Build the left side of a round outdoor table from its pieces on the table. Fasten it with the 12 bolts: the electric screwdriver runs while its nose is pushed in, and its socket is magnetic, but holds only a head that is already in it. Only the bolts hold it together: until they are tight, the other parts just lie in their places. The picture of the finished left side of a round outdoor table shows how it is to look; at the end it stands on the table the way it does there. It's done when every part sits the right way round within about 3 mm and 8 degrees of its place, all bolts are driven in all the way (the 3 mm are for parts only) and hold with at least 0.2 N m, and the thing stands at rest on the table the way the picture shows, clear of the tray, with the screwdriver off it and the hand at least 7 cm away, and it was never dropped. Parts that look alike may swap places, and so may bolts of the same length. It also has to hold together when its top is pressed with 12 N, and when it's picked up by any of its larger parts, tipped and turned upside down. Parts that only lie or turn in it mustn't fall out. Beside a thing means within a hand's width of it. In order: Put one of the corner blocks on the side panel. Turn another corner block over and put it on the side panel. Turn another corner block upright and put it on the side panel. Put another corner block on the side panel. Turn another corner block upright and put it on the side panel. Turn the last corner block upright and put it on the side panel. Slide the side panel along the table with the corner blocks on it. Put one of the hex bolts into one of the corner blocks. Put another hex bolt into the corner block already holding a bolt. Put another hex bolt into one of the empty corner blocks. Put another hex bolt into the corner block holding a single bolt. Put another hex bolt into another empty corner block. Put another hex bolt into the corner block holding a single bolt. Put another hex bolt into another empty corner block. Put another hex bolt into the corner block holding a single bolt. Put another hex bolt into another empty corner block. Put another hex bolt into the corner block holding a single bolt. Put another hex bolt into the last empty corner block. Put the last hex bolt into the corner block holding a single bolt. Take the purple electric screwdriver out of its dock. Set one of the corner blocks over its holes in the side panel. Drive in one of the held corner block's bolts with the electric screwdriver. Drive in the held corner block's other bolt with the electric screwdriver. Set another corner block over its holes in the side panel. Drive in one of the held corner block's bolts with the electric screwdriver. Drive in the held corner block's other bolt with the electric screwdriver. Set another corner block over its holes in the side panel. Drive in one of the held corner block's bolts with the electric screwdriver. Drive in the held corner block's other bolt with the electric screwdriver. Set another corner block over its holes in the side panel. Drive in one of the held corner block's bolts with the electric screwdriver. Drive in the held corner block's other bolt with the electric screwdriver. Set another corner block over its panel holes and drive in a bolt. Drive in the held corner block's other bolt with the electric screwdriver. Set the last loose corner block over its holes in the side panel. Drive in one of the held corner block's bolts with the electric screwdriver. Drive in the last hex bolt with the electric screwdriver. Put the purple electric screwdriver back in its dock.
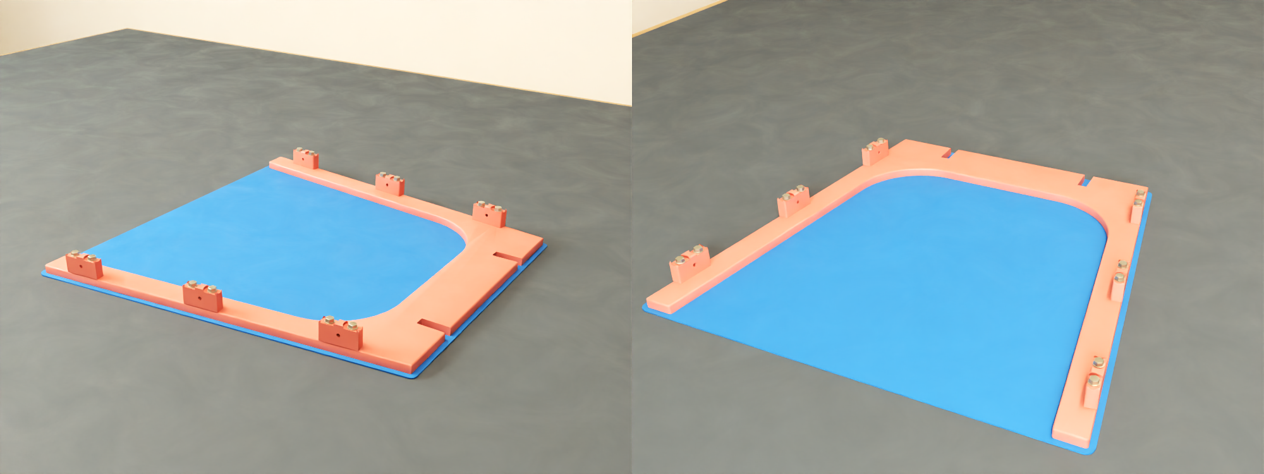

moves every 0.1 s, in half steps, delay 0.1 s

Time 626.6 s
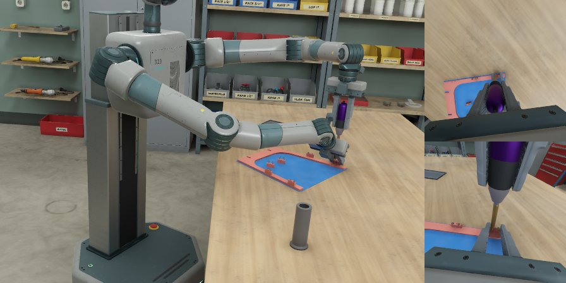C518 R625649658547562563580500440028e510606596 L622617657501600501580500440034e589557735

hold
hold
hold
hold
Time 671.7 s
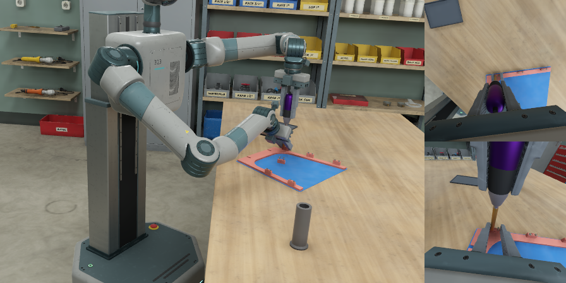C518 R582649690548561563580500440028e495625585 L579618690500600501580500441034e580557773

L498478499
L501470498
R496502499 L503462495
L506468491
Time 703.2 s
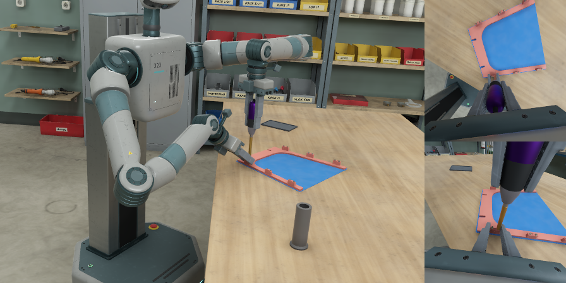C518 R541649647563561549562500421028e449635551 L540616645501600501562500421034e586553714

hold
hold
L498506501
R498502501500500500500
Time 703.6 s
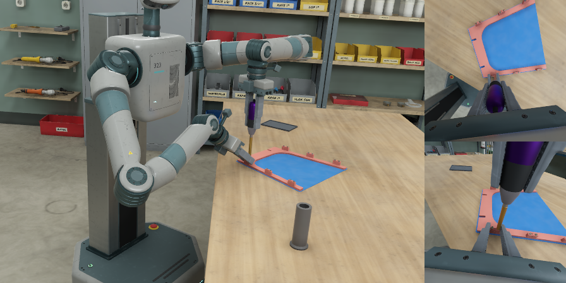C518 R541649647562561549562500421028e449635551 L540617645501600501562500421034e586553714

hold
L499506502
hold
hold
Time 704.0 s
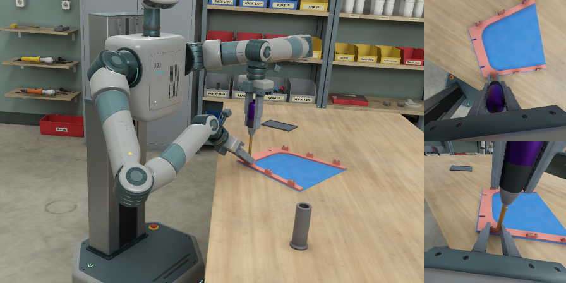C518 R541649647563561549562500421028e449635551 L540617645501600501562500421034e586553714

hold
L499506502
hold
hold
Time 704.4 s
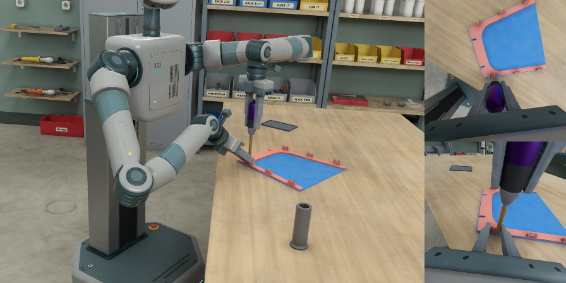C518 R541649647563561549561500421028e449635551 L540617645501600501562500421034e586554714

L499506502
hold
L498508501
hold
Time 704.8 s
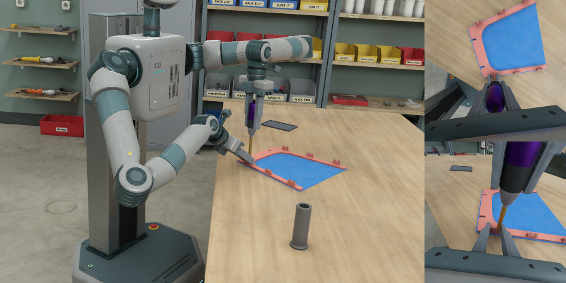C518 R541649647563561549562500421028e449635551 L540617645501600501562500421034e587554714

hold
hold
hold
L499506502
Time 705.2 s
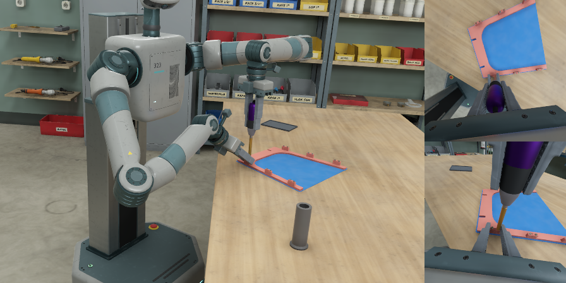C518 R541649647563561549562500421028e449635551 L540618645501600501562500421034e586554714

hold
hold
L499506502
hold
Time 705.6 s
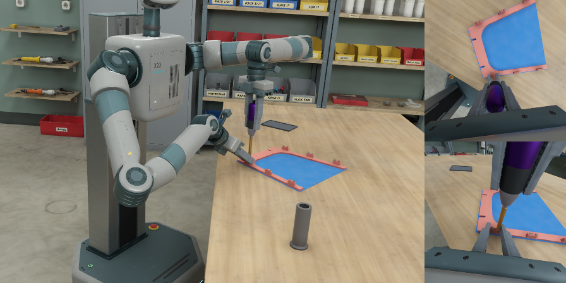C518 R541649647563561549562500421028e449635551 L540618645501600501562500421034e587554714

L499508502
hold
hold
hold
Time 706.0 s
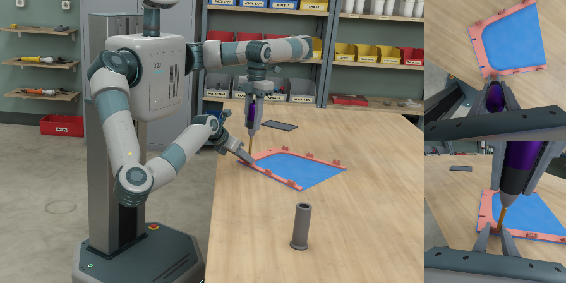C518 R541649647563561549562500421028e449635551 L540618645501600501562500421034e587554714

hold
hold
L498506501
hold
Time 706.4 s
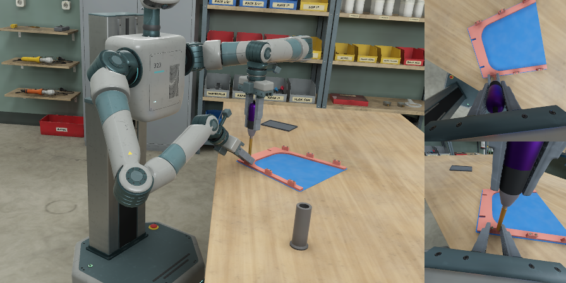C518 R541649647563561549561500421028e449635551 L540618645501600501562500421034e587554714

L498508501
hold
L499506502
hold
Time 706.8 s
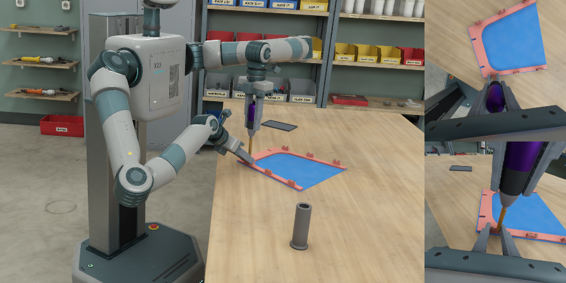C518 R541649647563561549561500421028e449635551 L540618645501600501562500421034e587554714

L499506502
hold
L498508501
hold
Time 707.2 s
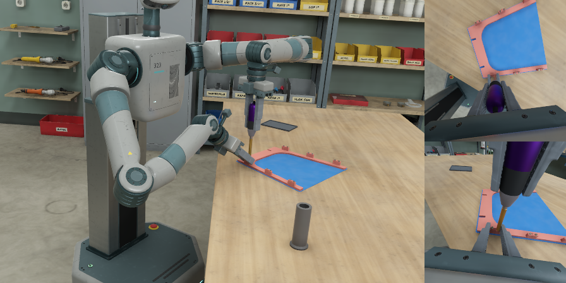C518 R541649647563561549561500421028e449635551 L540618645501600501562500421034e587554714

hold
hold
hold
hold
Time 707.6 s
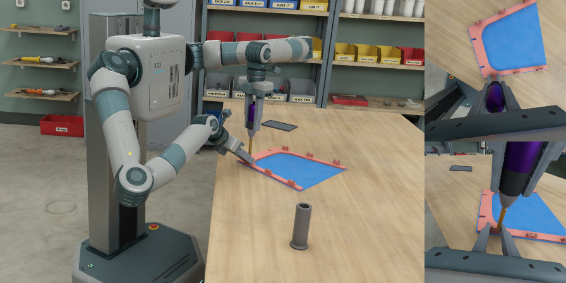C518 R541649647563561549561500421028e449635551 L540618645501600501562500422034e587554714

hold
hold
hold
Re503492497 Le502680463
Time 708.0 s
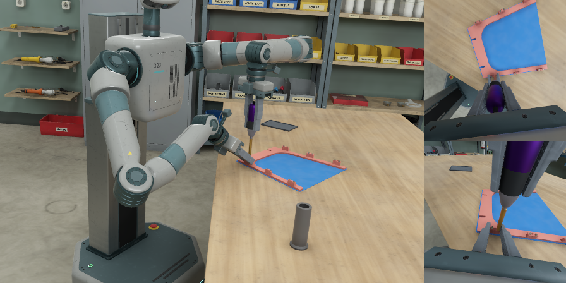C518 R541649647563561549561500421028e449635551 L540618645501600501562500421034e587554714

hold
L499502502e501650471
L503496503e499570496
Re500498500 L501482502e501490511
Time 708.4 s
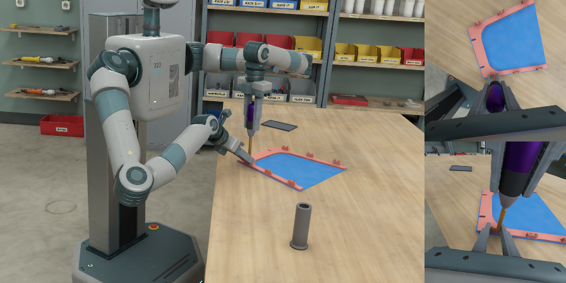C518 R541649647563561549561500421028e449634551 L540618644502600502561500421034e587572709

L498472501498500499500e503450511
Re507504498 L495466505e503440513
L491464510e500440515
L487478517e500456516
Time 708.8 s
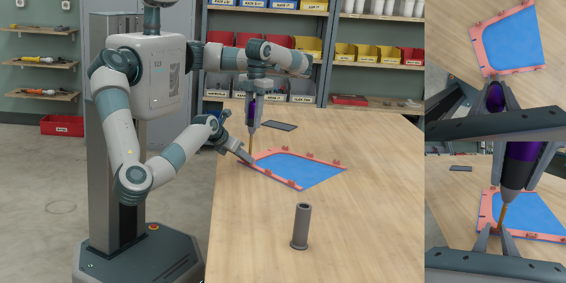C518 R541649647563561549561500421028e448634551 L540615645501600501562500421034e587568710

R499504502 L485488519e500466516
Re498494501 L487496517e501472513
L491502512e501478511
L494502507
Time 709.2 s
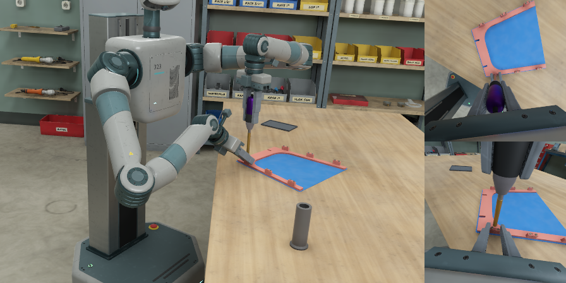C518 R541649647563561549561500421028e450635551 L538613647502600500562499421034e587561713

R498502501 L497502503
hold
hold
hold
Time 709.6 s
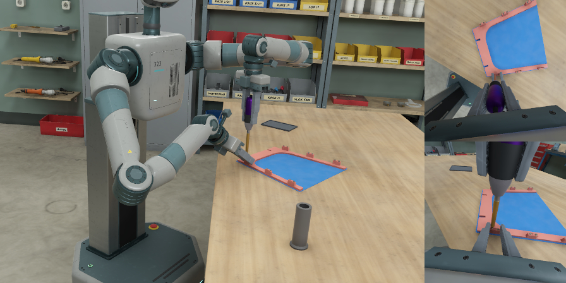C518 R541649647563561549562500421028e449633551 L538614648501600501562500421034e587559714

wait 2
L498500501
L498504501
L497508503
L498508501
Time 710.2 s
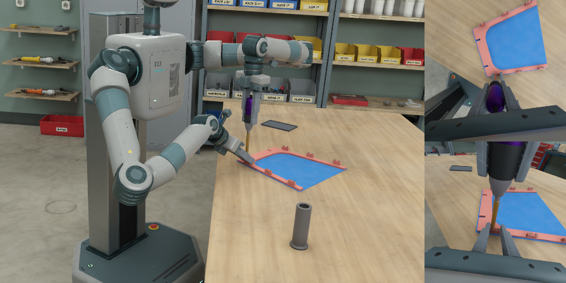C518 R541649647563561549562500421028e449633551 L538614648501600500562500421034e587560714

L499508502
L499508502
L499508502
hold
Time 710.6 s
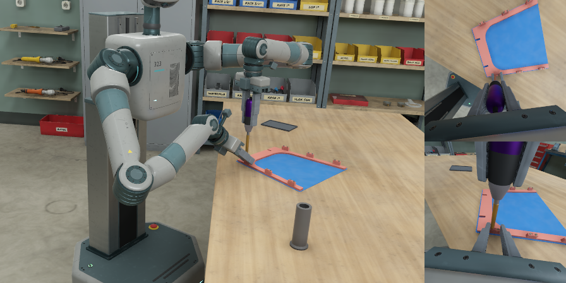C518 R541649647563561549561500421028e449633551 L538615648501600500562500421034e587561714

hold
hold
L498504501
L498506501
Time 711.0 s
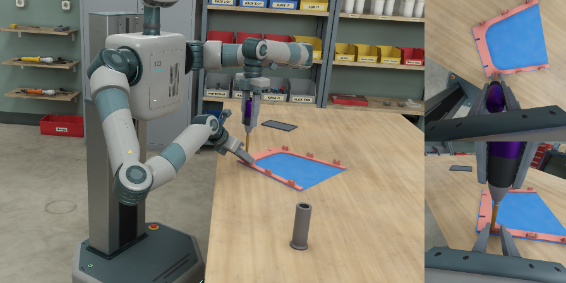C518 R541649647563561549561500421028e449633551 L538616648501600500562499421034e588561714

hold
hold
L499506502
hold
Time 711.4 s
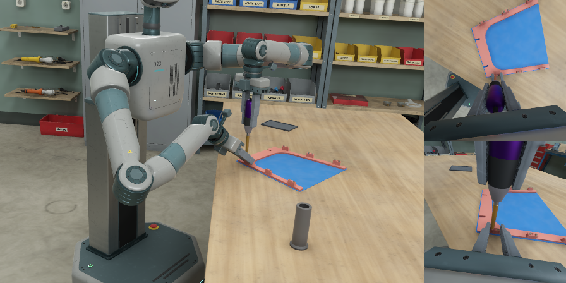C518 R541649647563561549561500421028e449633551 L538616648502600500562499421034e587561714

hold
L499506502
hold
L498506501
